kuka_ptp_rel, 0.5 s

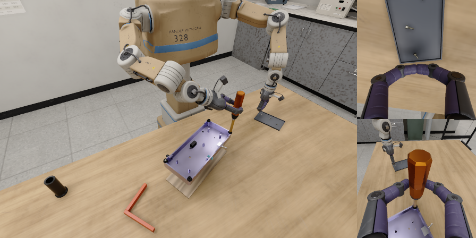R joints 74 23 -57 51 -66 24 124, 550 -79 293, 15 87 -47, 99 -17 1, 22, tips 0 -18 145, 0 20 146. L joints 87 23 -128 71 -51 8 -113, 441 285 40, 0 0 -100, 26 -97 0, 0, tips 0 5 130, 0 -4 130. Torso joints 549. Base. Camera 911 -528 717, -65 35 -68, 49 87 -2

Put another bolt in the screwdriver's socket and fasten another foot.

R: PTP_REL {A1 1.18, A2 0.61, A3 1.57, A4 2.24, A5 -1.48, A6 -1.19, A7 2.17}
R: GRIP(7.1)
L: PTP_REL {A1 0.08, A2 0.14, A3 0.04, A4 0.31, A5 -0.01, A6 -0.17, A7 0.09}
L: GRIP(0.2)
